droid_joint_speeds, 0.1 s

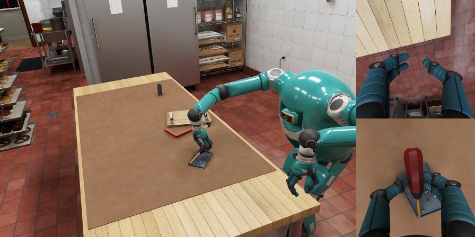R joints 97 41 -66 63 86 -102 -71, 574 -169 810, -24 -10 -97, -40 92 0, 24, tips 0 -21 145, 12 20 146, -12 21 146. L joints 69 105 -47 118 -79 80 -161, 410 399 893, 0 0 -100, -96 27 0, 29, tips 0 24 145, 12 -22 146, -12 -23 146. Torso joints 403. Base. Camera 1092 1060 1669, -26 -85 -45, -94 33 -7

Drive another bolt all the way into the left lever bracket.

[-0.07, 0.14, 0.13, 0.17, 0.15, -0.03, 0.02, 0.92, 0.000, 0.000, 0.000, 0.000, 0.000, 0.000, 0.000, 0.000, 0.000, 0.00, 0.00, 0.00, 0.01, 0.00, 0.00, 0.01, 0.77, 0.000, 0.000, 0.000, 0.000, 0.000, 0.000, 0.000, 0.000, 0.000, 0.000, 0.000, 0.000, 0.00]
